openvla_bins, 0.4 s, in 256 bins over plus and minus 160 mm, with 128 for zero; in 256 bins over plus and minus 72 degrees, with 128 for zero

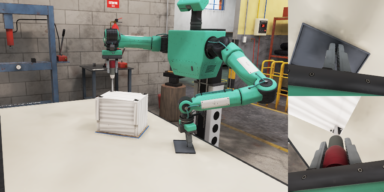R -188 -149 1563, -1 97 23, -95 6 -31, 36. L 227 241 1314, 14 95 27, 23 23 -94, 5. Base. Camera 559, 2 -97 -24

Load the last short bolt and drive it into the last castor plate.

128 129 128 128 128 128 62 127 129 128 126 126 134 18 128 128 128
